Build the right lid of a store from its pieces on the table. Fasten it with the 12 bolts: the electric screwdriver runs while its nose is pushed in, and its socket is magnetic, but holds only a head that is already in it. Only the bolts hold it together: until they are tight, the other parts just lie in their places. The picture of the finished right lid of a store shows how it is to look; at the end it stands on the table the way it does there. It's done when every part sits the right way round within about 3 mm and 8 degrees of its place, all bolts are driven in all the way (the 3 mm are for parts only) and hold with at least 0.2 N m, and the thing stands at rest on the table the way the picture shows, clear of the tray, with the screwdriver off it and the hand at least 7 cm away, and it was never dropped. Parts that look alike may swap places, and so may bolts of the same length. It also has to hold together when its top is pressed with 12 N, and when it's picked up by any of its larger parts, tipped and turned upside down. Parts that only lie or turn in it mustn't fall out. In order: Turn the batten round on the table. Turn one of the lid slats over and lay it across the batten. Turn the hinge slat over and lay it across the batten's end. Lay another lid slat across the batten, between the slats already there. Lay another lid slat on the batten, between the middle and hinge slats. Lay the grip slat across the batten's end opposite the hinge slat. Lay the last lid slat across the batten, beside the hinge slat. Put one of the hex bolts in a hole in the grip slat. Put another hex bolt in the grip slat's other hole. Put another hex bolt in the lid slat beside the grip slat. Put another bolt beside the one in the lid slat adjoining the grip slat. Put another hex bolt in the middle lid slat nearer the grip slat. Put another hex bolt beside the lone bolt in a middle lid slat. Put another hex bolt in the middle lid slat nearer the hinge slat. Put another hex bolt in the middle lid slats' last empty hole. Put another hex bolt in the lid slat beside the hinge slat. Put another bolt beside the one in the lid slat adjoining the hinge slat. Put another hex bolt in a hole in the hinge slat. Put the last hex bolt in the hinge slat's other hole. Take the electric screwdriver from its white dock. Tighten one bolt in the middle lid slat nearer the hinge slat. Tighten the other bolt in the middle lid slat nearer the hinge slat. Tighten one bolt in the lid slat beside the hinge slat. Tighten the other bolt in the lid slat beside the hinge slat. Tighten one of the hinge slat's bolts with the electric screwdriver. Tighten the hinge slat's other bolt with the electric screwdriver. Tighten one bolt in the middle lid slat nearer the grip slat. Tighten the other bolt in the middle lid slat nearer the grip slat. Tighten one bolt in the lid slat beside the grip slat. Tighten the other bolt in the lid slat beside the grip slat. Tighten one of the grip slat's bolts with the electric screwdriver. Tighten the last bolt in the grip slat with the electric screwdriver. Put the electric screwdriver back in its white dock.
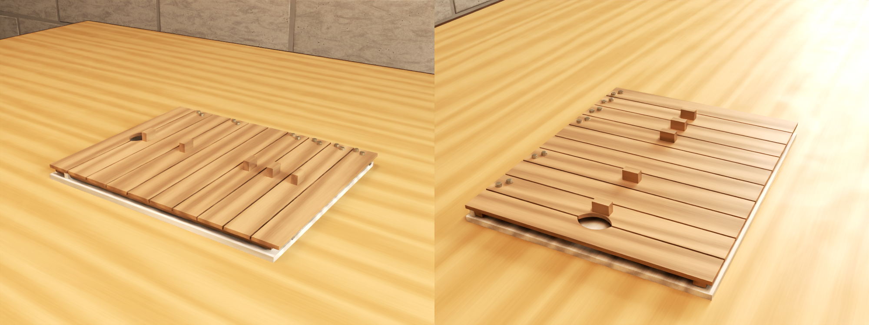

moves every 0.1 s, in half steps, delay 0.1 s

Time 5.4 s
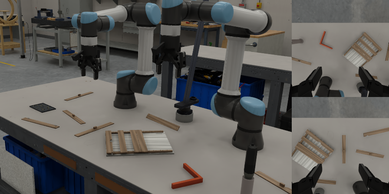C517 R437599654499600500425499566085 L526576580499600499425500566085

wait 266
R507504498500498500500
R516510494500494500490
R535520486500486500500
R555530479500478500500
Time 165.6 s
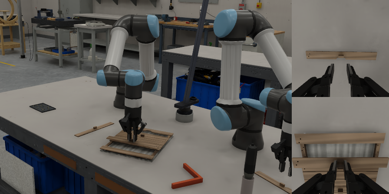C517 R491659611499600500407499538016 L640656540500600499449501586032

hold
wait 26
R500502500
R500506500
R500512500
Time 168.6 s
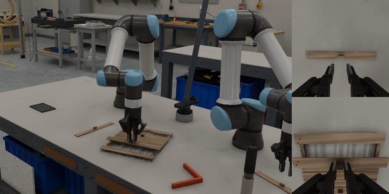C517 R491659611499600500407499538016 L640656540500600499449501586032

R500516500
R500518500
R500516500
R500512500
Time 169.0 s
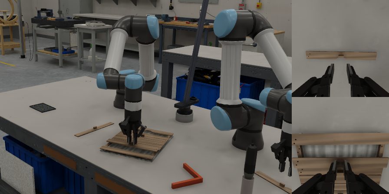C517 R491662611499600500407499538016 L640656540500600499449501586032

R500508500
R500504500
R500502500
hold
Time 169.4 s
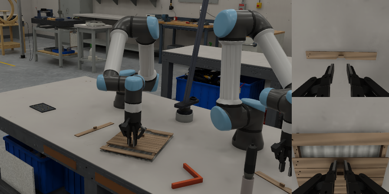C517 R491664611500600500407500538016 L640656540500600499449501586032

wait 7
R501500498
hold
hold
R502500501
hold
R500500500
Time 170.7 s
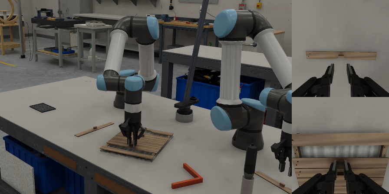C517 R491664611499600500407499538016 L640656540500600499449501586032

hold
hold
R500502500
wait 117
R500500500500500500514
R500500500500500500511
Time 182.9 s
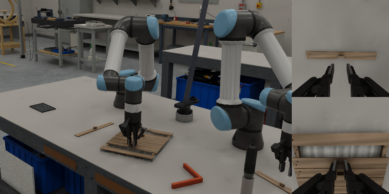C517 R491664611499600500407499538017 L640656540500600499449501586032

hold
hold
L500502500
L499508498
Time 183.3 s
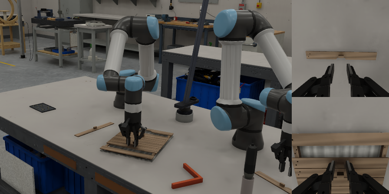C517 R491664611499600500407499538027 L640656540500600499449501586032

L495518497502502501500
L490528497
L490534497502502499500
L492538498
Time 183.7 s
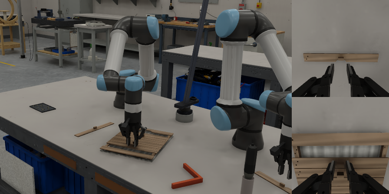C517 R491664611499600500407499538028 L639659539500600500449500586032

L494534498
L496526499
L500518500
L500512500
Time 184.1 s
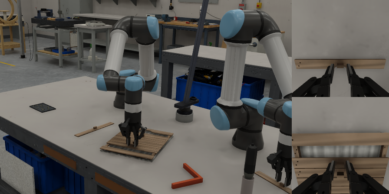C517 R491664611499600500407499538028 L638667539501600501450500587032

L500506500
hold
hold
L500500500500500500468
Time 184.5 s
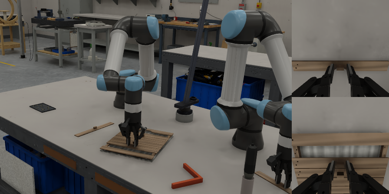C517 R491664611499600500407500538028 L638668539501600501450500587032

hold
hold
hold
hold
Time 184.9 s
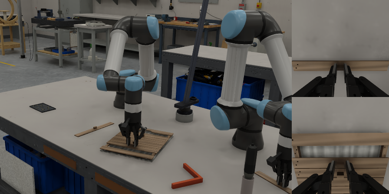C517 R491664611499600500407500538028 L638668539501600501450500587016

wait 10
R500492500 L500492500
R500480500 L502480501
R495462505500496500500 L499462504
R488448513500492500504 L492450506
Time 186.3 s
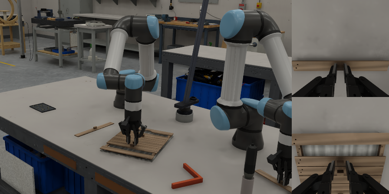C517 R491660611499600500407499537028 L638664540501600501450500587016

R474446530500482500500 L479448517500498500500
R459456547500470500500 L463454532502494501500
R445470562500462500500 L447468546500492500500
R438478571500456500500 L434480557500490500500
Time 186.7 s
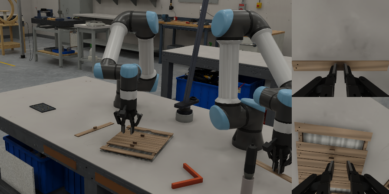C517 R483650621499600499401500517031 L630654546501600500447500585016

R433484576500452500500 L428486564500490500500
R432492578500452500500 L427486566502490501500
R432498578502452501500 L427488566502488501500
R433502576502452501500 L425490567500488500500
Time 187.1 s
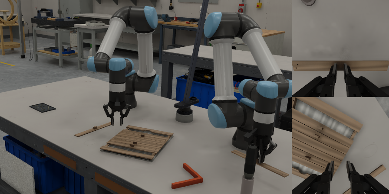C517 R470648636500600499401500486031 L616652558501600500441501581016

R435506574502454501500 L423490567500490500500
R433510576500454500500 L421488566500490500500
R433514576499454502500 L423490567501488502500
R434520578501452502500 L420492568501488502500
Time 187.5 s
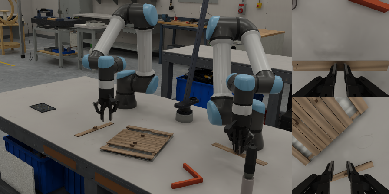C517 R456650652501600499412500452031 L600649573502600499434502575016

R440524573501456502500 L420492570501488502500
R446524565502462501500 L422494571501490502500
R459518547502470501500 L422494571499490502500
R474512528501480502500 L422496569499488502500
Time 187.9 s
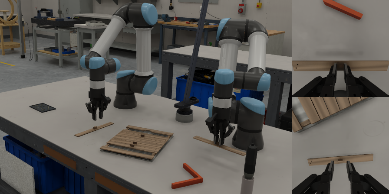C517 R443655668501600499433500426031 L580648590501600498427502568016

R486506513 L420498568501488502500
R495502505 L420498570501488502500
R500500500500500500500 L420500570501490502500
R500500500 L422502569501490502500
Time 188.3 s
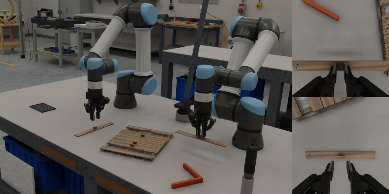C517 R441656670500600500436500423031 L563647606501600498421502562016

L422504569501488502500
L420504568501488502500
L420504568501488502500
L420504570501488502500
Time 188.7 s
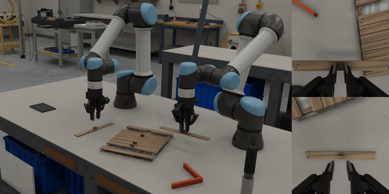C517 R441656670500600500436500423031 L549648619501600498417502555016

L420506570501490502500
L420508568503490503500
L420508568503488505500
L420508568501488504500
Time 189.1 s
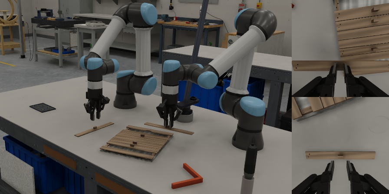C517 R441656670500600500436500423031 L532649634500600498412501548016

L422510569501490502500
L423512567501490502500
L434516557501490502500
L444522548503492503500
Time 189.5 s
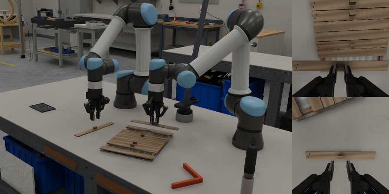C517 R441656670500600500436500423031 L514651650499600498408500540016

L463530530
L481534516501498502500
L491530504
L496520499
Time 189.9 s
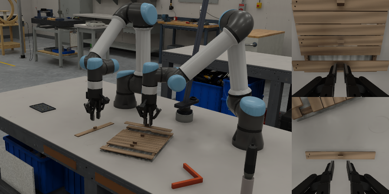C517 R441656670500600500436500423031 L509657655498600499407499538016

L499512498500500500500
hold
hold
hold
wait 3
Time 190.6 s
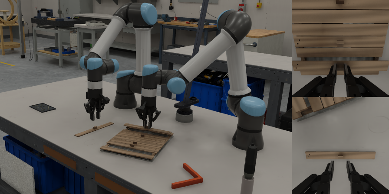C517 R441656670500600500436500423031 L509659655498600499407499538016

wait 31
L500502500
L500504500
L500510500501500498500
L500514500503500497500
L502518501
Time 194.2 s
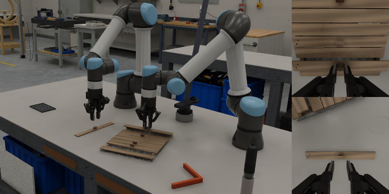C517 R441656670500600500436500423031 L509661655499600500407499538016

L502516501
L500512500
L500508500
L500506500
